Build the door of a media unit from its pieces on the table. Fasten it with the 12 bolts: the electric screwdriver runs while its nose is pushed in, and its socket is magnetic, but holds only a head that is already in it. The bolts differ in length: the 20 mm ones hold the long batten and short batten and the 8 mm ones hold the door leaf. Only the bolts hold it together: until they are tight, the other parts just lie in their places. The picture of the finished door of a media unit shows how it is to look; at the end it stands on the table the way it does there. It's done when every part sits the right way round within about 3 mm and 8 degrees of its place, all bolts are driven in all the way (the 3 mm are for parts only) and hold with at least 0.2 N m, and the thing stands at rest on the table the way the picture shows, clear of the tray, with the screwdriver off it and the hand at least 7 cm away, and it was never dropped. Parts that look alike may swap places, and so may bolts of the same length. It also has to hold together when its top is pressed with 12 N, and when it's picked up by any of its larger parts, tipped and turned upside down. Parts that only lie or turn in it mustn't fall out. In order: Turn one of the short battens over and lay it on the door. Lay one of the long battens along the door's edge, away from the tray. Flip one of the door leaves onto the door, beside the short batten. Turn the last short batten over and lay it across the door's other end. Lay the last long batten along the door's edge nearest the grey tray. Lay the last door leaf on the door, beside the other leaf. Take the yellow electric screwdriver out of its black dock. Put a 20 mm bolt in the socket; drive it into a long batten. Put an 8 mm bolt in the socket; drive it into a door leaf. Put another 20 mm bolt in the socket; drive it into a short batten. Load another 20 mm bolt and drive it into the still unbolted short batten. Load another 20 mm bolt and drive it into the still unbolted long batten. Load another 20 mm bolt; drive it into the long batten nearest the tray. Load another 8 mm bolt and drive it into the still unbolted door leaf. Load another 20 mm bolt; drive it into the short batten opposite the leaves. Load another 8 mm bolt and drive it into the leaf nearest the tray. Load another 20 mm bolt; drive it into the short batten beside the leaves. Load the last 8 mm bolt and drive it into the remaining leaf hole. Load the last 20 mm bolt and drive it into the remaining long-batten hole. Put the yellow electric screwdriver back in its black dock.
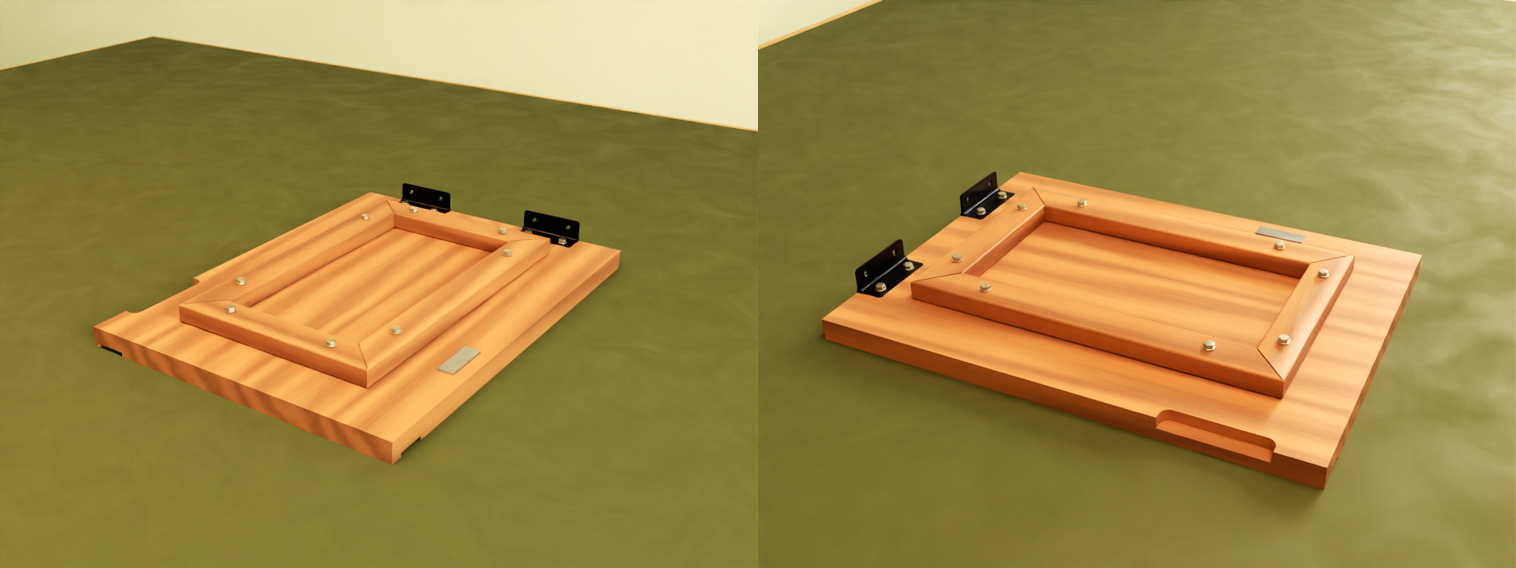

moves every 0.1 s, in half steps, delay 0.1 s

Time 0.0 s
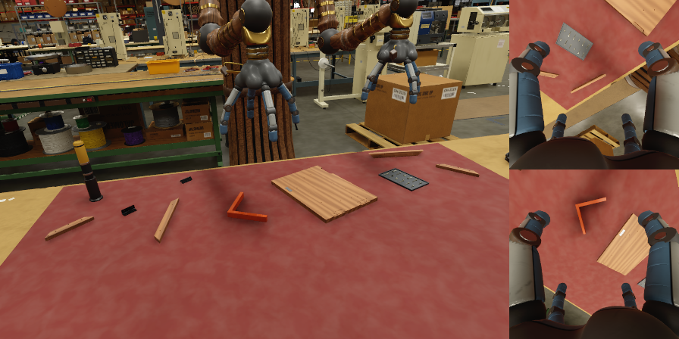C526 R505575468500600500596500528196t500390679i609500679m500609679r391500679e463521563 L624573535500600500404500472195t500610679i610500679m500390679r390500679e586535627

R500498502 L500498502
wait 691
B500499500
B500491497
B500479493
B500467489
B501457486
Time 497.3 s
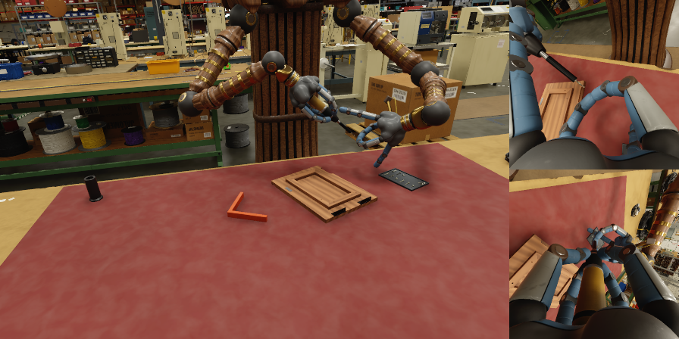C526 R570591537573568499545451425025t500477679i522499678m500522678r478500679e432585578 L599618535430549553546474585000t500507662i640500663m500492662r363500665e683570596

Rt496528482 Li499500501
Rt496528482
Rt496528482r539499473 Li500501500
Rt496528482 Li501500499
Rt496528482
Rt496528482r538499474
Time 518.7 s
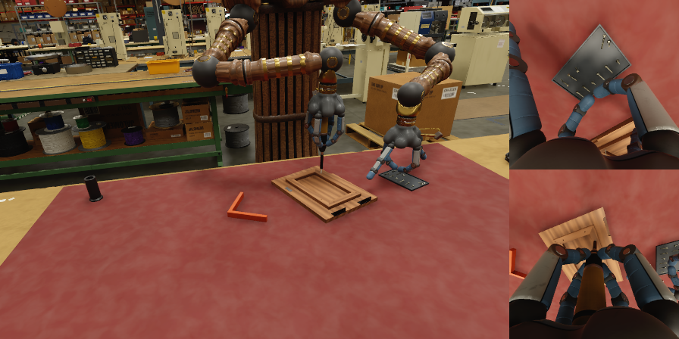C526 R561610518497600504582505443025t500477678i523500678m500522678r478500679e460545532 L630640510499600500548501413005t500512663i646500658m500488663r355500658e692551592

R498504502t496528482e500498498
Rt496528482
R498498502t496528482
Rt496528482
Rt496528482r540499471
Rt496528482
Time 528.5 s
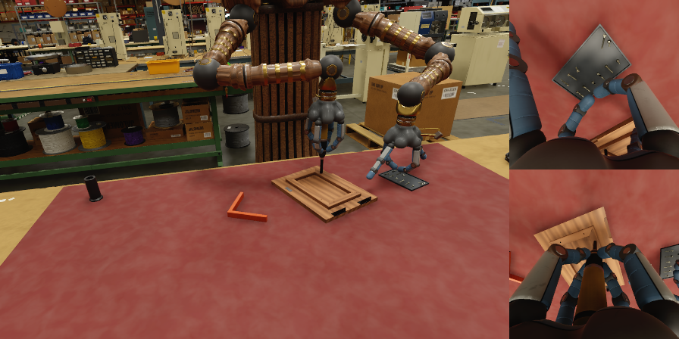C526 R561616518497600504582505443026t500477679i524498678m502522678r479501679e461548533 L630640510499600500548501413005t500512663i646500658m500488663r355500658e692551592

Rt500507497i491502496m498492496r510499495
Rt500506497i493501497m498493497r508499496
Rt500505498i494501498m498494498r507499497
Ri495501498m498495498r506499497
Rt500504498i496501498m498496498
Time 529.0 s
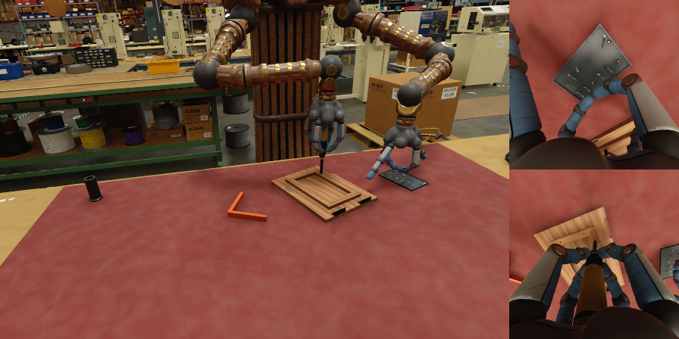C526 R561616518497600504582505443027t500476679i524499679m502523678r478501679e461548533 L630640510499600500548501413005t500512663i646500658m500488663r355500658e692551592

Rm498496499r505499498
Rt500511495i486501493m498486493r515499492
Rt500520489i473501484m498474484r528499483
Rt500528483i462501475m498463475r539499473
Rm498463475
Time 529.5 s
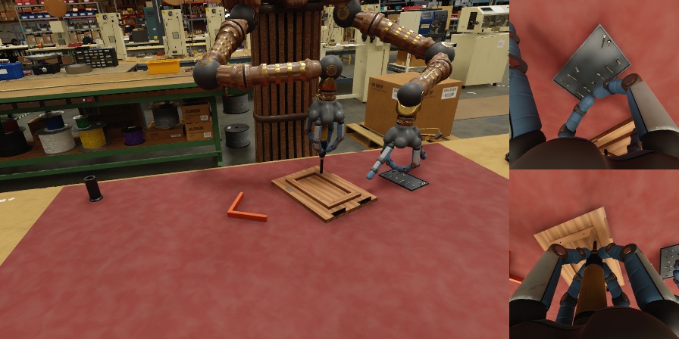C526 R561616518497600504582505443026t500477679i524499678m502522678r479501678e461548533 L630640510499600500548501413005t500512663i646500658m500488663r355500658e692551592

hold
hold
Rt500527483r538498473
hold
hold
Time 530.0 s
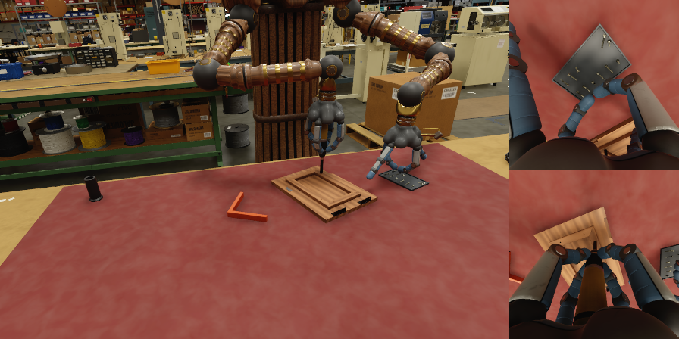C526 R561616518497600504582505443025t500477678i523498678m502522678r479502678e461548533 L630640510499600500548501413005t500512663i646500658m500488663r355500658e692551592

Ri463502475
hold
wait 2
R496512502500500498500
R488506503499500490500
R478498505498500482500
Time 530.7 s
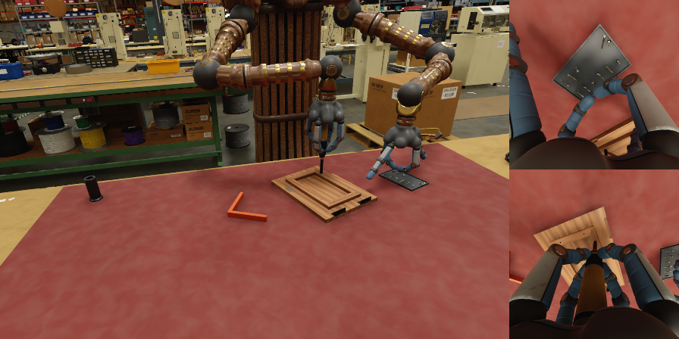C526 R561616518497600504582505443025t500477678i523499678m502522678r479502678e460548533 L630640510499600500548501413005t500512663i646500658m500488663r355500658e692551592

R466496506499500474500e421524544 L498498500
R461500507498500468500
R461506507496500466500
R461508507496500468500
R466508504499500472500i463501475
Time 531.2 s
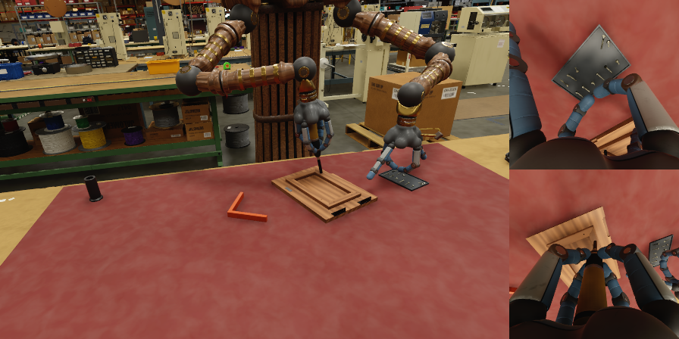C526 R554616519521598501581484443025t500478678i523499678m502522678r479502678e440556546 L630640510499600500548501413005t500512663i646500658m500488663r355500658e692551592

R472506503499500476500
R480500504498500484500
R488494503499500492500
R502482502
R514472500
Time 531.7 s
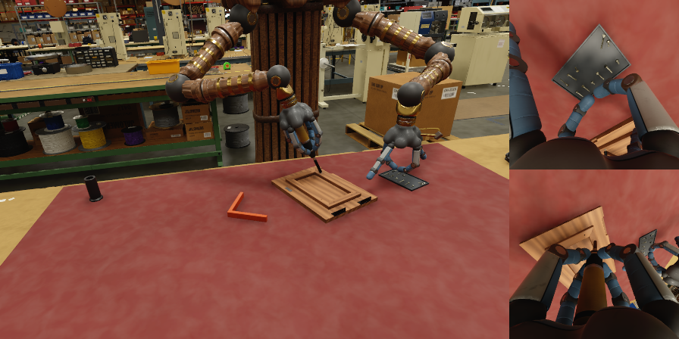C526 R548617519539592500576468444025t500478678i523499678m502522678r479502678e427564561 L630640510499600500549501413005t500512663i646500658m500488663r355500658e692551592

R514478500500500500500e510488481
R506490501
hold
hold
hold
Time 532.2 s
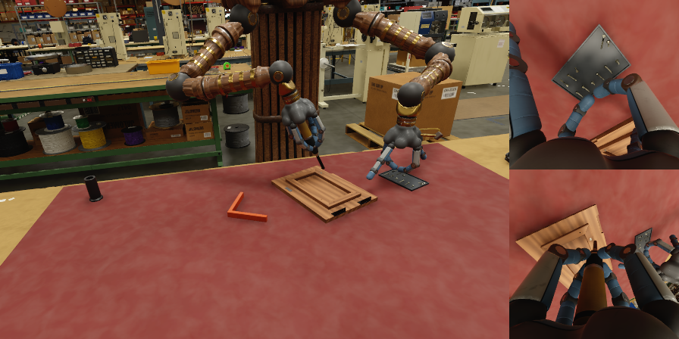C526 R551613519539592500576468444025t500478678i523499678m502522678r479502678e428562559 L630640510499600500548501413005t500512663i646500658m500488663r355500658e692551592

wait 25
Rr538498474
hold
Rm497464475
hold
Rr538498473
hold
hold
hold
hold
hold
hold
hold
hold
hold
hold
hold
hold
hold
hold
hold
hold
Ri463500475
hold
Rm498464475
hold
hold
hold
hold
hold
hold
hold
hold
hold
hold
hold
hold
hold
hold
hold
hold
hold
hold
L500502502500502498500
L498508502
L498514502498504500500
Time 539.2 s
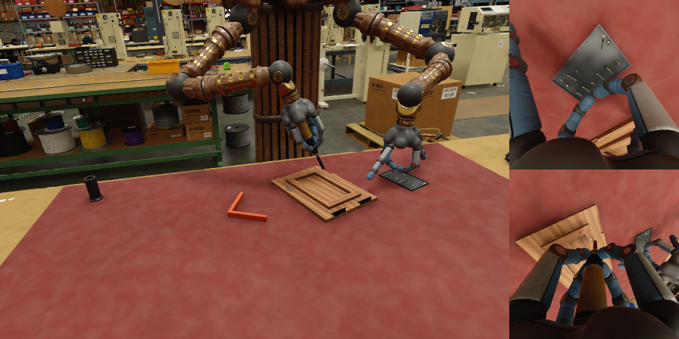C526 R551613519539592500576467444025t500478678i523499678m502522678r479502679e428562559 L630640510500600500548500412005t500512663i646500658m500488663r355500658e692551591

L498522502498506500500
L498526502500508500500
L498528502500508500500e491506495
L498524504498506500500
L498518504
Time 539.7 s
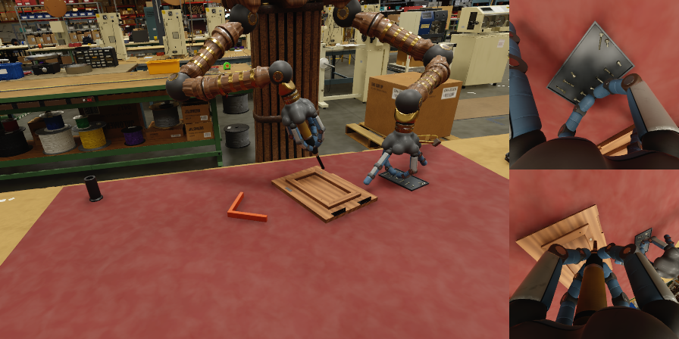C526 R551613519539592500576467444025t500478678i523499678m502522678r479502679e428562559 L629647510500600500543500410005t500512663i646500658m500488663r355500658e691553591

L500512502
L502506502
hold
hold
hold
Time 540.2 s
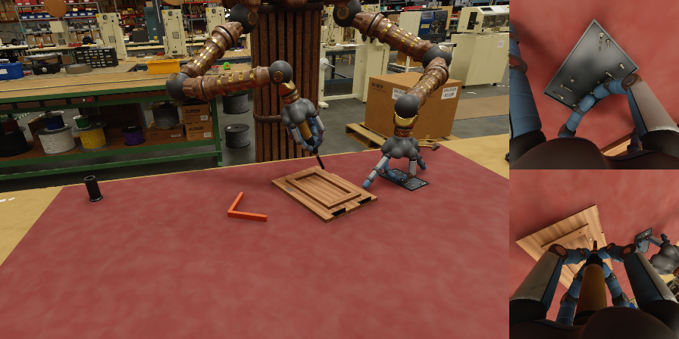C526 R551613519539592500576467444025t500478678i523499678m502522678r479502679e428562559 L629650510500600499542500409005t500512663i646500658m500488663r355500658e690555592

L500500502500502500500m500499500
hold
hold
hold
hold
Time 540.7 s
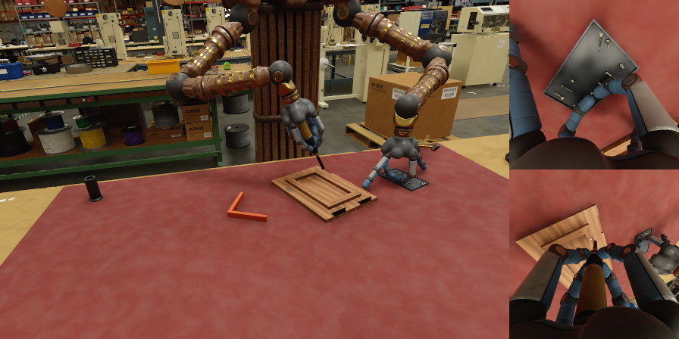C526 R551613519539592500576467444025t500478678i523499678m502522678r479502679e428562559 L629650510500600500541500409005t500512662i646500658m500488662r355500658e690555592

L500498502t500501501
L500496500m500499501
hold
hold
hold
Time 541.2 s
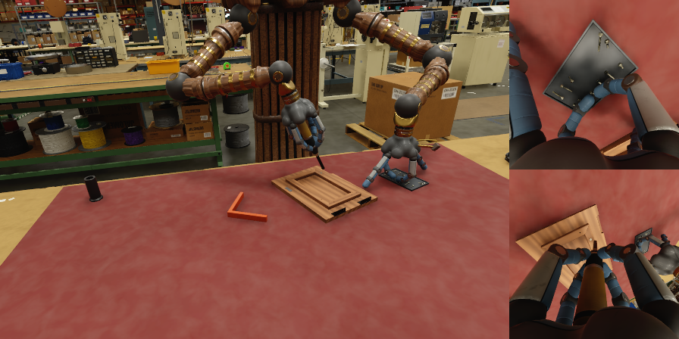C526 R551613519539592500576467444025t500478678i523499678m502522678r479502679e428562559 L630650510500600500541500409006t500513663i646500658m500487663r355500658e690555592

hold
hold
hold
Lt500495500m500505500
hold
Lt500494499m500506499
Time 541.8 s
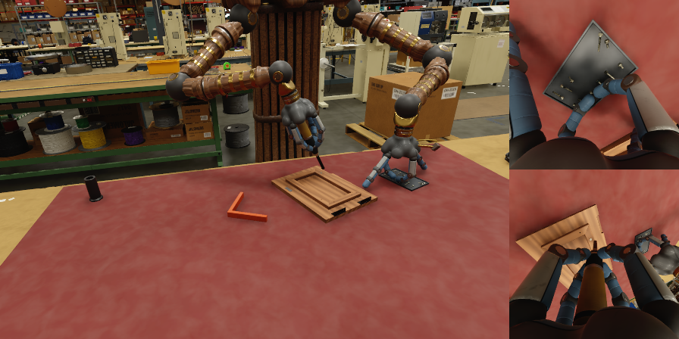C526 R551613519539592500576467444025t500478678i523499678m502522678r479502679e428562559 L630650510500600500541500409002t500511663i646500658m500489664r355500658e690554592

Lt500499499m500502498
Lt500499499i497500502m500502498r501500501
Lt500499499i496500503r502500502
Li496500503
Li498500502r502500502
Li498500502
hold
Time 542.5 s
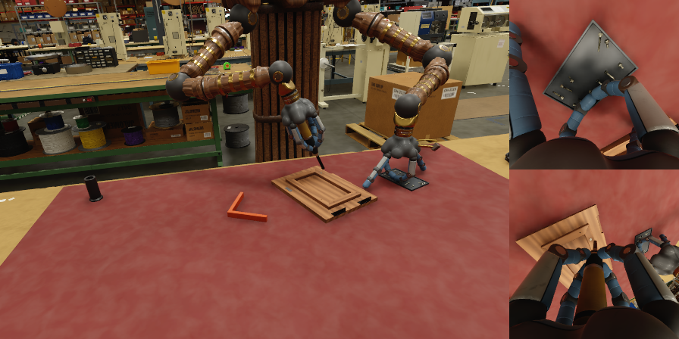C526 R551613519539592500576467444025t500478678i523499678m502522678r479502679e428562559 L629650510500600500541500409000t500508663i641500662m500491663r357500660e690555592

Lm500503499
Lt500497498i495500504m500505497r503500502
Rm497464476 Li492500506r505500504
Li492500506r506500505
Li492500505r508500506
L498496502i494500504
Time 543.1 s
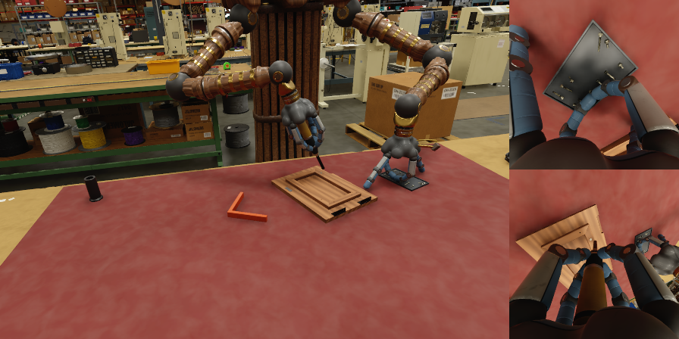C526 R551613519539592500576467444025t500478678i523499678m502522678r479502679e428562559 L630650510500600500541500409000t500508663i634500667m500492663r362500664e690554592

L498492502i494500504r503500502
L498484502i493500504r503500502
L498474502i495500503r504500502
L498468502i497500502
L500466502i498500501r504500502
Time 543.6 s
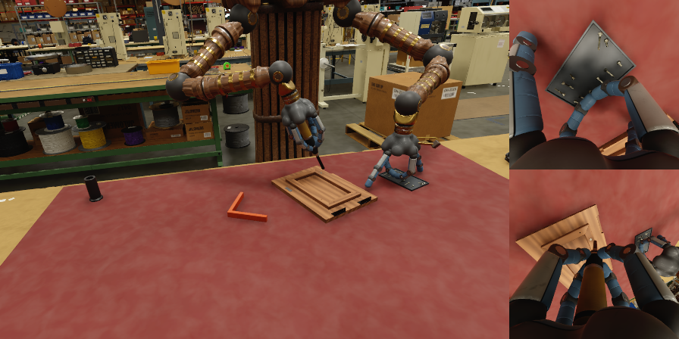C526 R551613519539592500576467444025t500478678i523499678m502522678r479502679e428562559 L629647510500600499541500409000t500508663i626500672m500492663r369500669e691553592

L500470504r505500503
L498478504
L498488502
hold
hold
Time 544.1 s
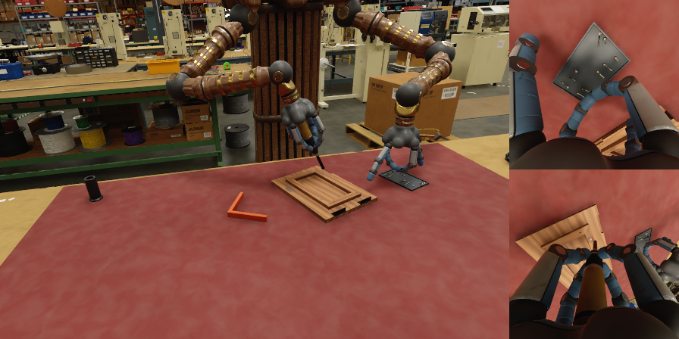C526 R551613519539592500576467444025t500478678i523499678m502522678r479502679e428562559 L629640510500600499541500409000t500508663i624500673m500492663r376500673e693551592

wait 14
Rm498464476
hold
hold
hold
Rt500528482
L500496502
L500490502
L500480502500498500500
L496466502502494502500
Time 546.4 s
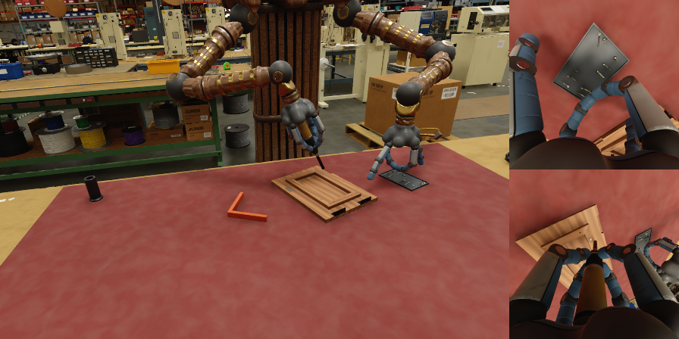C526 R551613519539592500576467444025t500478678i523499678m502522678r479502679e428562559 L629639510500600500541500409000t500508663i624500673m500492663r376500673e693550592

L493452505504488503500e503482490
L487442510509476507500
L486440514513464510500
L480448519518452514500
L476462521524444515500e490512497
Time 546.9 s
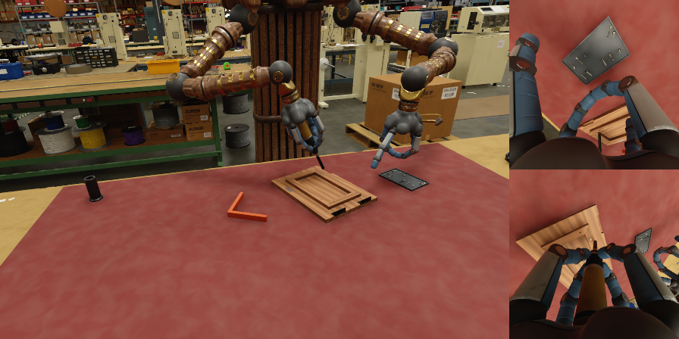C526 R551613519539592500576467444025t500478678i523499678m502522678r479502679e428563559 L626624513491599507564511424000t500508663i624500673m500492663r376500673e694548592

L476478521528440515500
L474490521532438512500
L473498523533438510500
L473502523535440508500e483528496
L473502523537442506500
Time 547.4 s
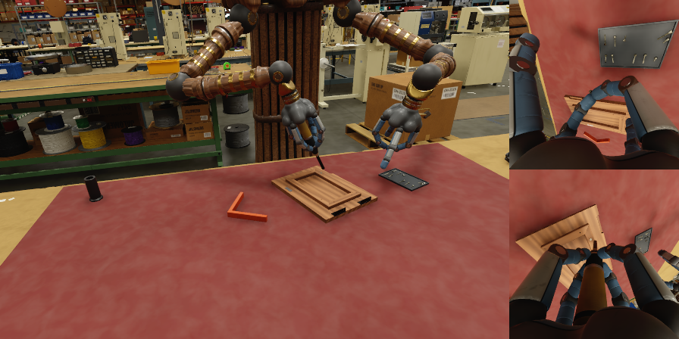C526 R551613519539592500576467444025t500478678i523499678m502522678r479502679e428562559 L618621519471593525592534479000t500508663i624500673m500492663r376500673e691555592

L471500524539444505500
L471498524543446503500e481522494
L473498525544448501500
L475498523546450498500
L473498523548450498500
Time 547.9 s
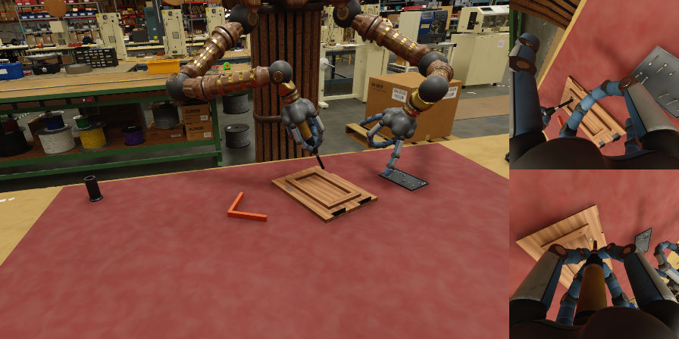C526 R551613519539592500576467444025t500478678i523499678m502522678r479502679e428563559 L610621525455581538588533535000t500508663i624500673m500492663r376500673e688560592

L473498523550452496500e481518496
L473496523552456494500
L473492525554458494500
L473490525554462494500e485514496
L478490521549468492500
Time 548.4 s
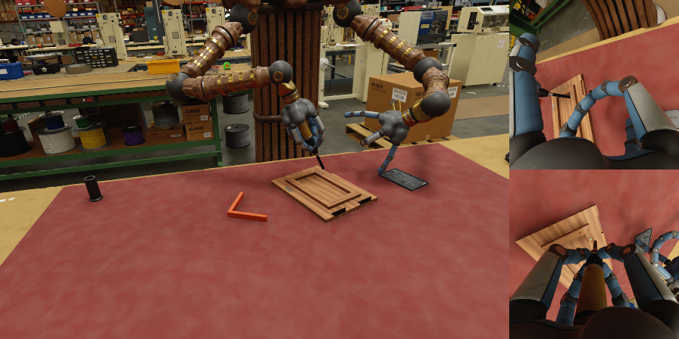C526 R551613519539592500576467444025t500478678i523499678m502522678r479502679e428562559 L602619532438559551561495579000t500508663i624500673m500492663r376500673e683566593

L482492518541474493500
L486494514530482496500
L491496509518488498500
hold
hold
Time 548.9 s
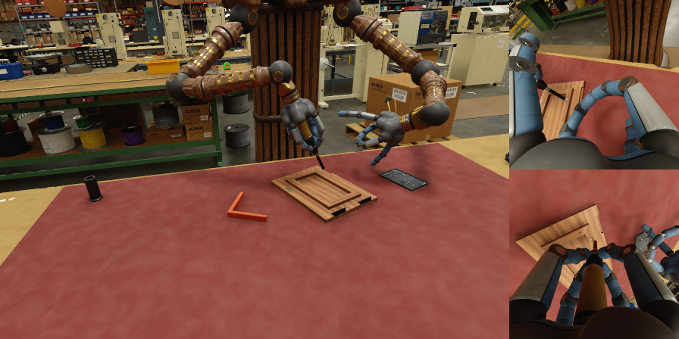C526 R551613519539592500576467444025t500478678i523499678m502522678r479502679e428562559 L598617535432549554547472584000t500508663i624500673m500492663r376500673e682568594

L498498502
hold
hold
hold
hold
hold
hold
Ri463501474
hold
hold
Ri463501475
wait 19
R498488504 L500498502496492500500
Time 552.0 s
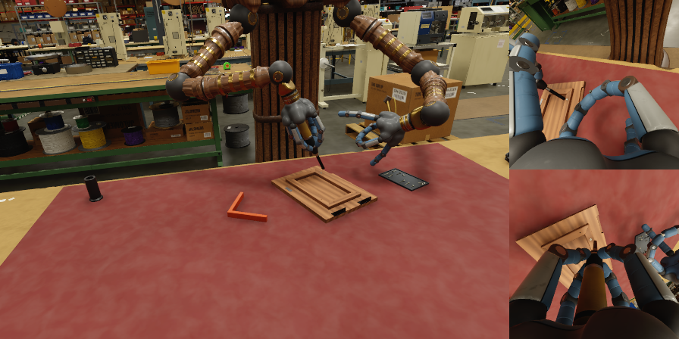C526 R551613519539592500576467444025t500478678i523499678m502522678r479502679e428562559 L598617535432549554547473584000t500508663i624500673m500492663r376500673e682569594

R499480506500502498500 L500498504490484501500
R494466515501504492500 L503498506484476502500e529518559
R489454527504508485500 L503498508478470501500
R479442543507514475500 L501496508480470502500
R473436558510518467500e449542597 L501496506484476502500
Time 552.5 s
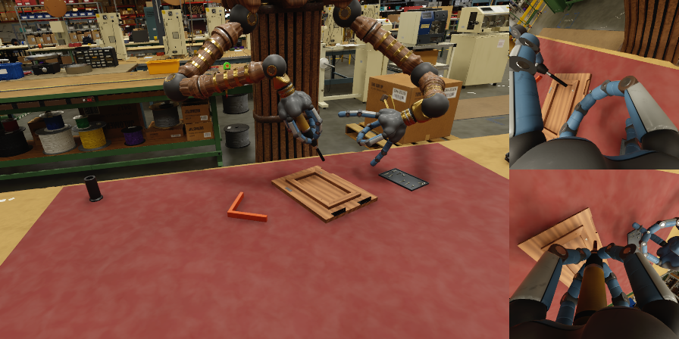C526 R549605523547588500570463440025t500478678i523499678m502522678r479502679e424563563 L598618535423554533530485594000t500508663i624500673m500492663r376500673e688573607

R479440561512518462500 L500498502490486501500
R495450559512516464500
R523464544509512473500
R548476526508508481500
R566486514505504489500
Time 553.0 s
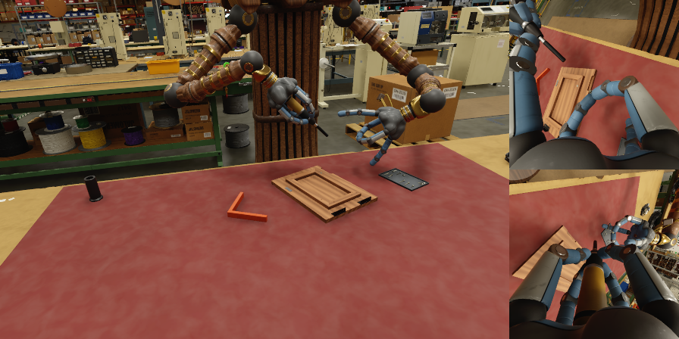C526 R550592537570571498547451427025t500478678i523499678m502522678r479502679e416577588 L598617535420555523522491597000t500508663i624500673m500492663r376500673e690577617

R575492505
R568496500e544506446
R552498500
R532496500
R520496500i463500475
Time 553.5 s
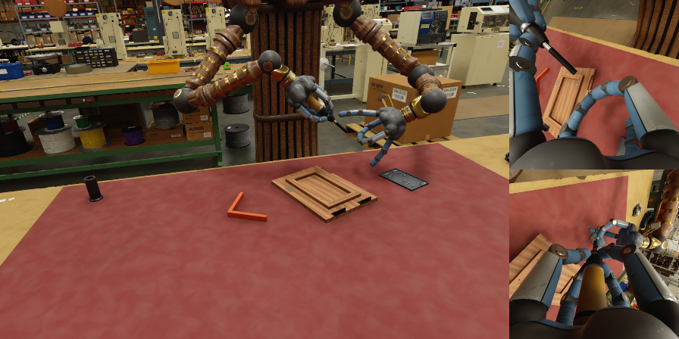C526 R567591537572569498545451425025t500478678i523499678m502522678r479502679e427581579 L598618534420555523522491597000t500508663i624500673m500492663r376500673e690577617

R510498501
R502498502
hold
hold
hold
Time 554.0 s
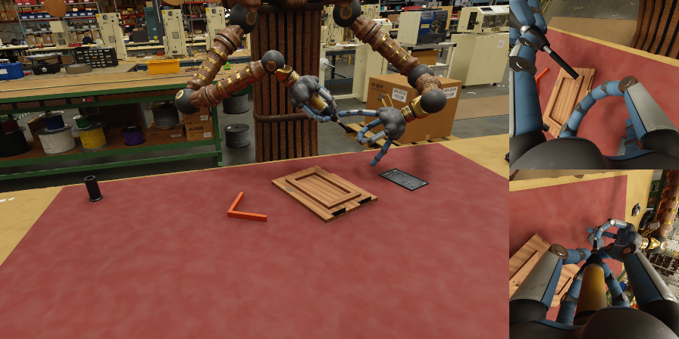C526 R569591537573569498545451425025t500478678i523499678m502522678r479502679e430582577 L598617535420555523522491597000t500508663i624500673m500492663r376500673e690577617

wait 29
Rr538497472
L496496502
L492492503i502500499r499500499
L486488504i503500498m500504498r497500498
L482482504t500498499i504500498
L478480505i503500498m500503498r496500498
L478480505i503500498r497500498
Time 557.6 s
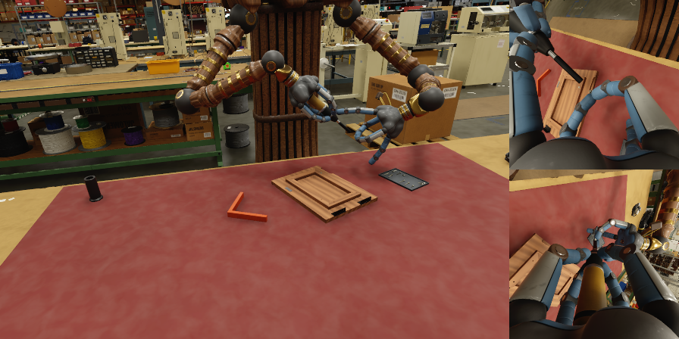C526 R569591537573569498545451425025t500478678i523499678m502522678r479501679e430582577 L595615535420555523522491597000t500508663i627500671m500492663r374500672e689576616

L484484504r497500498
L488488503i502500499
L492492503i502500499r498500499
hold
L498498502
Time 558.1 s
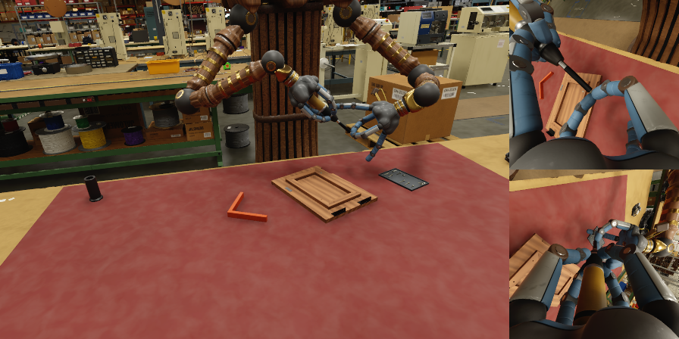C526 R569591537573569498545451425025t500478678i523499678m502522678r479501679e430582577 L592612535420555523522491597000t500508663i630500669m500492663r370500669e689576615

hold
L496500502
Li501500499
Lr499500499
L498496502
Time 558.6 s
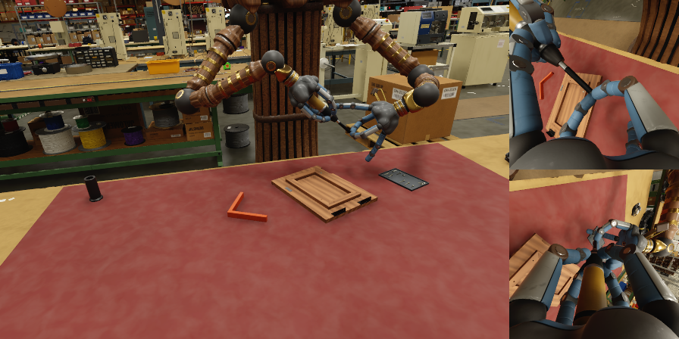C526 R569591537573569498545451425025t500478678i523499678m502522678r479501679e430582577 L591612535420555523522491597000t500508663i631500669m500492663r369500669e689577615

L496496502502502500500
L496496502506510501500
Rm498465476 L496498500508514501500
L496498500508512499500
L496500502502502498500
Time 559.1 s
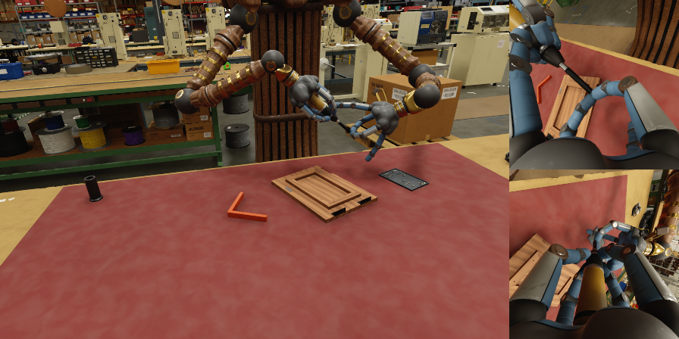C526 R569591537572569498545451425025t500477678i523499678m502522678r479501679e430581577 L591611535422554531528486595000t500507663i631500668m500492663r368500668e688574609

Rr539498472 L498498504490486501500e510508531
L499498508482476502500
L501498508482474502500
L500498504488482501500
L498498502498498500500
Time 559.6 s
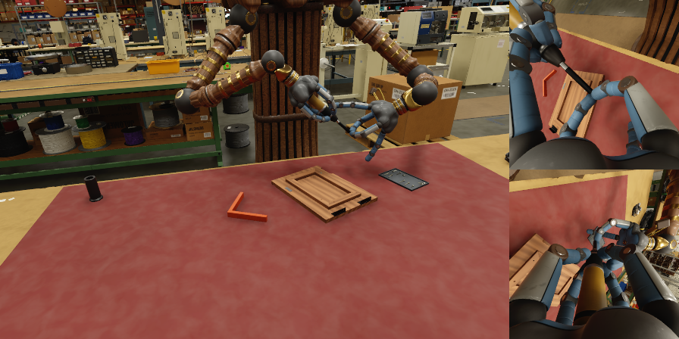C526 R569590537572569498545451426025t500478678i523499678m502522678r479501679e429581577 L591611536418555516516495599000t500507663i631500668m500492663r368500668e690578621

L498500498506510499500
L498500498510514499500
L498498500508512499500
hold
hold
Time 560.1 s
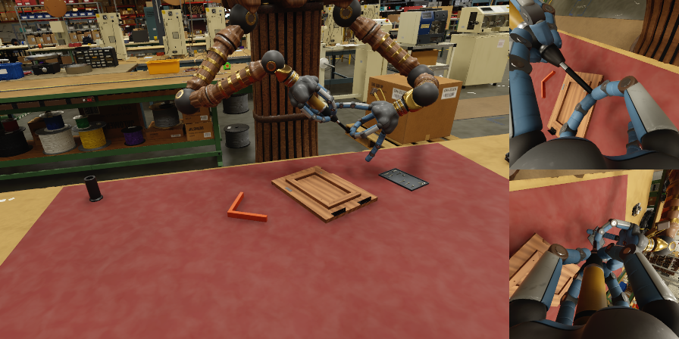C526 R569591537572569498545451425025t500478678i523499678m502522678r479501679e430581577 L591612535419555522521491597000t500507663i631500668m500492663r368500668e689576616

L498498502500500500500
L498498502
hold
hold
Li501500500
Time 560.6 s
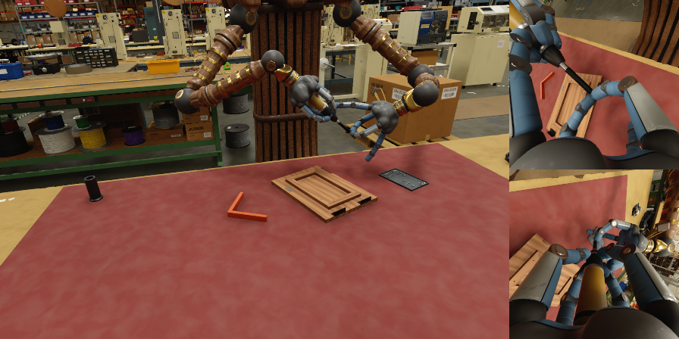C526 R569591537572569498545451425025t500478678i523499678m502522678r479501679e429581577 L591611536419555523521491597000t500507663i631500668m500492663r368500668e689576616

L500498502t500499499i502500499r499500499
Lm501502499r498500499
L504502502i502500499
Rr539499472 L510506501i502500499r498500499
L514512500r498500499
L520518500i501500499
L522522499i501500499m499502499r499500499
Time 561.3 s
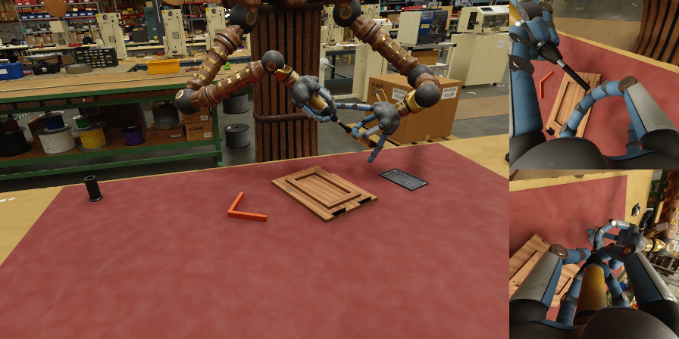C526 R569591537573569498545451425025t500478678i523499678m502522678r479501679e430582577 L593613535419555523521491597000t500507662i635500667m501493663r365500667e689577616

Ri463499475 L520518500
L514512500
L506506501r499500499
hold
hold
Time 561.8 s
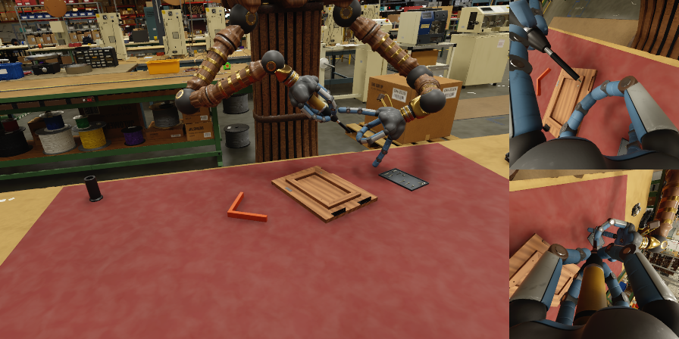C526 R569591537573569498545451425025t500478678i523499678m502522678r479501679e430582577 L598617535419555523521491597000t500507662i636500666m500493663r364500666e689578618

hold
hold
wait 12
Ri463500475
Rm499465476
hold
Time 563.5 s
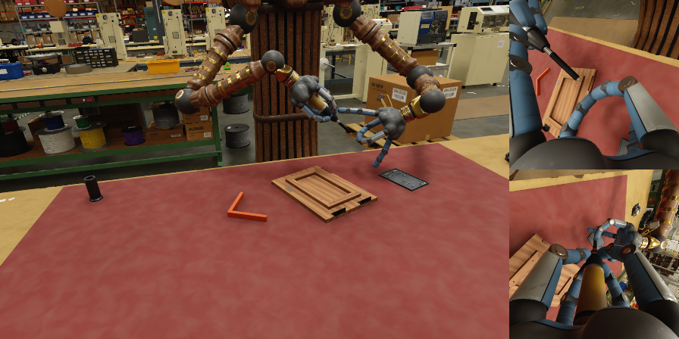C526 R569591537573569498545451425025t500478678i523499678m502522678r479502679e430582577 L598617535419555523521491597000t500507662i636500666m500493663r364500665e689578618

hold
hold
hold
hold
hold
Rm498465476
hold
hold
hold
hold
hold
hold
hold
hold
hold
hold
Rr539498472
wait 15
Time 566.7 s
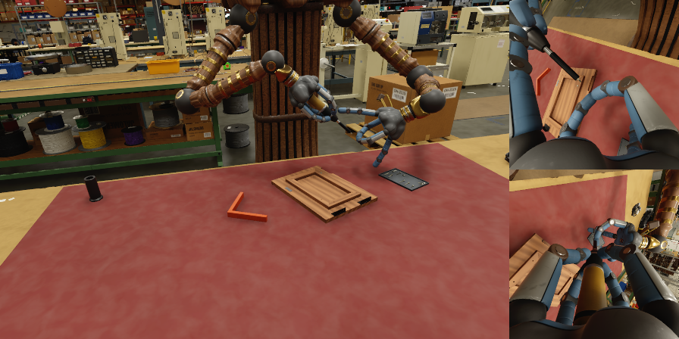C526 R569591537573569498545451425025t500478678i523499678m502522678r479501679e430582577 L598617535419555523521491597000t500507662i636500666m500493663r364500665e689578618

hold
hold
hold
hold
hold
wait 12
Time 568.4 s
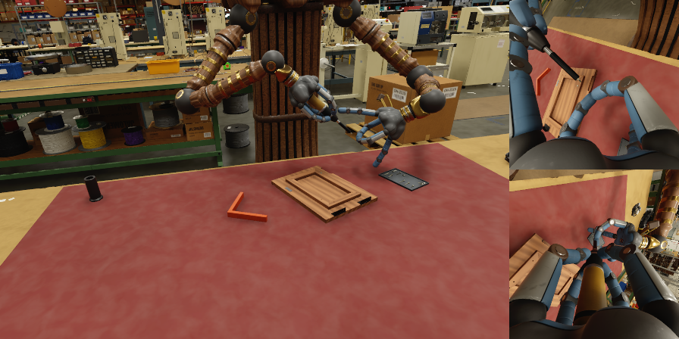C526 R569591537573569498545451425025t500478678i523499678m502522678r479501679e430582577 L598617535419555523521491597000t500507662i636500666m500493663r364500665e689578618

hold
hold
hold
hold
hold
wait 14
